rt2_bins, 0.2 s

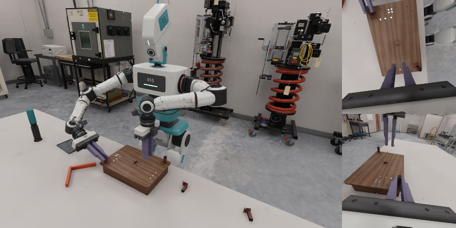R 534 -19 89, 1 90 -43, 100 -1 0, 12. L 460 200 148, 0 -1 -100, -100 3 0, 23. Base. Camera 1057 635 687, -81 -43 -40, -49 87 4

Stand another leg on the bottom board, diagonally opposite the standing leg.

0 127 128 128 128 128 128 255 128 128 128 128 128 128 209 128 128 128
